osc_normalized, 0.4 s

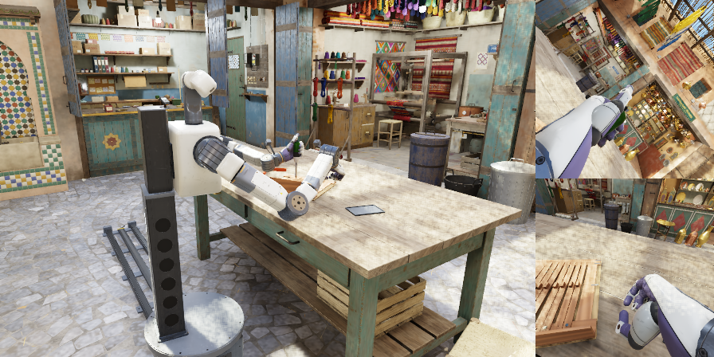R 660 -62 113, -9 49 -86, 99 17 0, 1, tips 17 35 106, 18 59 108, 6 43 74, -10 40 66, -21 39 60. L 659 146 238, 78 -59 22, -57 -81 -16, 0, tips 68 -94 79, 21 -45 88, 5 -38 81, -11 -36 77, -28 -45 78. Base. Camera -282 -1467 609, 39 88 -28, 91 -41 -1

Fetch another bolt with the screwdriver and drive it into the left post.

[0.000, 0.000, 0.000, 0.000, 0.000, 0.000, 0.97, 0.000, 0.000, 0.000, 0.000, 0.000, 0.000, 0.000, 0.000, 0.000, 0.000, 0.000, 0.000, 0.000, 0.000, 0.000, -0.436, -0.150, -0.030, 0.000, 0.000, 0.000, 1.00, 0.000, 0.000, 0.000, 0.000, 0.000, 0.000, 0.000, 0.000, 0.000, -0.006, 0.005, -0.006, 0.000, 0.000, 0.000, 0.000, 0.000, 0.000]
